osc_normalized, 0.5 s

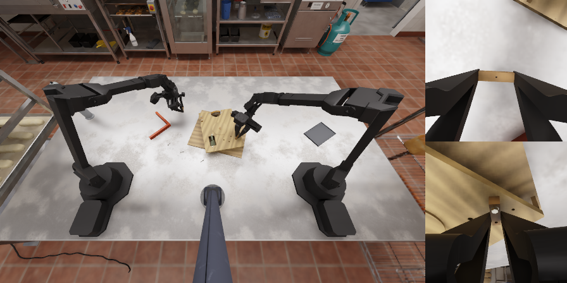R 285 -125 812, -38 33 -87, -66 -75 0, 8. L 468 176 811, 3 -26 -96, -99 -13 0, 33. Head 0 60. Camera -93 0 1412, 50 0 -87, 0 -100 0

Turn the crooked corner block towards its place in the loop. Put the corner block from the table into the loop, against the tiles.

[-0.009, -0.007, 0.000, -0.002, 0.007, 0.221, 1.00, 0.000, 0.000, 0.002, 0.000, 0.000, 0.000, 0.29, 0.000, 0.000]
